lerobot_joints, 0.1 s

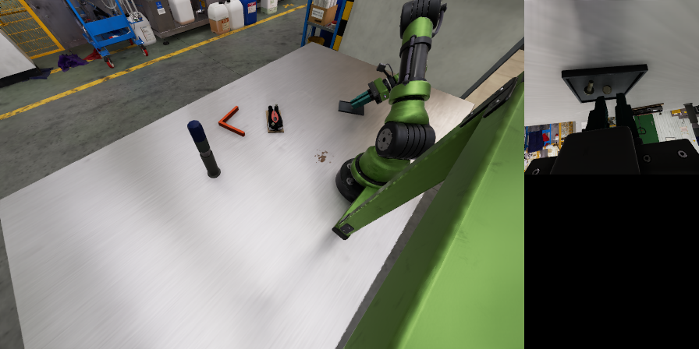R joints 51 54 -36 93 30 107 -11, 232 -343 31, 54 50 -68, -67 74 0, 15. Camera 29 451 532, 38 -38 -84, -70 -71 0
{"j1.pos": 50.8, "j2.pos": 54.4, "j3.pos": -35.7, "j4.pos": 93.1, "j5.pos": 30.5, "j6.pos": 107.4, "j7.pos": -10.9, "grip.pos": 16}

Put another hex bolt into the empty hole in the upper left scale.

{"j1.pos": 51.1, "j2.pos": 55.6, "j3.pos": -35.5, "j4.pos": 92.7, "j5.pos": 31.3, "j6.pos": 106.8, "j7.pos": -11.1, "grip.pos": 15}
